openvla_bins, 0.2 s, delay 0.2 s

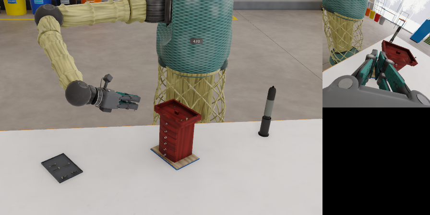R -105 -21 1326, 77 11 63, 57 34 -75, 6. Base. Camera 854, 3 -87 -49

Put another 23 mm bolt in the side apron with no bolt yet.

151 117 129 138 137 114 1 128 128 128
